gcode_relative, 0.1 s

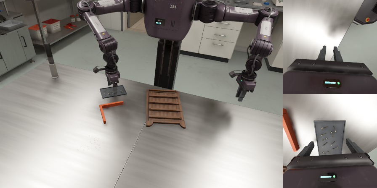R 442 -213 785, -1 -1 -100, -73 -68 1, 110. L 328 492 849, 1 0 -100, -95 -31 -1, 24. Base. Camera 1314 247 1490, -76 -24 -60, -33 94 4

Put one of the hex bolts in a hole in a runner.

T1 G91 G1 X2.4 Y-2.5 Z3.4 A-0.3 B-0.3 C6.8 S69.8
